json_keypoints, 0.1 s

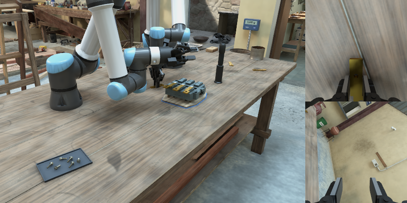R 489 -31 242, 62 78 1, 39 -31 87, 40. L 240 32 25, 0 0 -100, -94 33 0, 17. Camera 1072 -979 520, -59 69 -42, 76 65 1
{"right": {"points": [415.0, -124.7, 241.5, 477.8, -21.2, 216.0, 501.0, -40.0, 268.5]}, "left": {"points": [240.3, 31.9, 145.4, 222.3, 38.4, 25.5, 257.4, 25.9, 25.3]}}

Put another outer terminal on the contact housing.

{"left": {"points": [240.0, 31.6, 147.4, 226.2, 36.7, 27.5, 252.3, 27.4, 27.3]}}
